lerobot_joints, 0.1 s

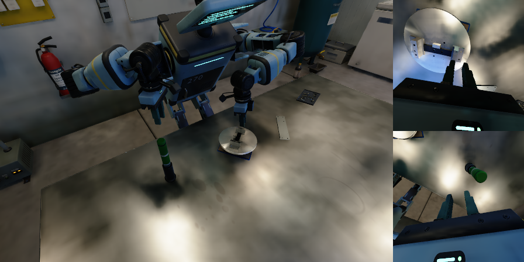R joints 150 72 -92 115 109 -108 0, 413 -370 266, 0 0 -100, 72 -69 0, 28. L joints 133 10 -102 102 -87 82 -54, 455 -5 99, 10 7 -99, -57 82 0, 18. Torso joints 335. Base. Camera 934 -509 674, -65 35 -68, 52 86 -5
{"right_j1.pos": 150.4, "right_j2.pos": 71.9, "right_j3.pos": -92.3, "right_j4.pos": 115.3, "right_j5.pos": 109.2, "right_j6.pos": -108.3, "right_j7.pos": 0.4, "right_grip.pos": 25, "left_j1.pos": 133.3, "left_j2.pos": 10.2, "left_j3.pos": -102.3, "left_j4.pos": 102.2, "left_j5.pos": -86.7, "left_j6.pos": 82.0, "left_j7.pos": -54.2, "left_grip.pos": 16, "t1.pos": 335.3, "forward.pos": 0.0, "left.pos": 0.0, "turn_left.pos": 0.0}

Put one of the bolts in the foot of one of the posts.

{"right_j1.pos": 150.4, "right_j2.pos": 71.8, "right_j3.pos": -92.3, "right_j4.pos": 115.3, "right_j5.pos": 109.2, "right_j6.pos": -108.3, "right_j7.pos": 0.5, "right_grip.pos": 25, "left_j1.pos": 133.7, "left_j2.pos": 17.4, "left_j3.pos": -100.8, "left_j4.pos": 106.2, "left_j5.pos": -84.1, "left_j6.pos": 82.6, "left_j7.pos": -58.1, "left_grip.pos": 16, "t1.pos": 335.3, "forward.pos": 0.0, "left.pos": 0.0, "turn_left.pos": 0.0}
